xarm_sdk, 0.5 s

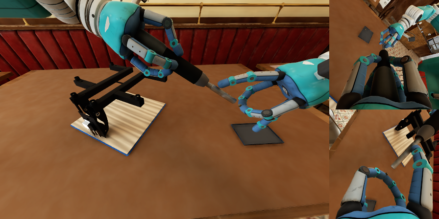R 373 -109 959, 0 71 -71, 100 0 0, 0, tips 0 -5 111, 76 0 121, 0 5 111, -85 0 118. L 373 48 1050, 1 -89 -45, 8 -45 89, 22, tips 0 17 122, 18 0 123, 0 -18 122, -18 0 123. Base. Head 12 42. Camera 158 17 1120, 73 16 -67, 21 -98 0
right.set_servo_cartesian([372.9, -108.7, 958.9, -179.7, -44.9, 89.9])
right.set_gripper_position(0)
right.move_thumb(0.0, -4.9, 111.1)
right.move_index(75.5, 0.0, 121.5)
right.move_middle(0.0, 5.2, 111.2)
right.move_ring(-84.6, 0.0, 117.8)
left.set_servo_cartesian([372.8, 48.3, 1049.6, 116.8, 4.0, 2.4])
left.set_gripper_position(148)
left.move_thumb(0.0, 16.9, 122.3)
left.move_index(17.6, 0.0, 122.7)
left.move_middle(0.0, -18.4, 122.1)
left.move_ring(-17.5, 0.0, 122.8)
base.move(0.0, 0.0, 0.0)
head.move(12.1, 42.0)

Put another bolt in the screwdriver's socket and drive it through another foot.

right.set_servo_cartesian([372.6, -108.8, 960.3, -179.7, -44.9, 89.9])
right.move_thumb(0.0, 3.0, 104.8)
right.move_index(75.2, 0.0, 121.6)
right.move_middle(0.0, -7.6, 100.9)
right.move_ring(-84.8, 0.0, 117.8)
left.set_servo_cartesian([373.3, 38.8, 1046.4, 116.9, 4.1, 2.7])
left.set_gripper_position(47)
left.move_thumb(0.0, -11.1, 102.3)
left.move_index(-24.5, -3.0, 86.7)
left.move_middle(1.0, 21.6, 87.0)
left.move_ring(23.5, -4.0, 88.8)
head.move(12.2, 41.9)
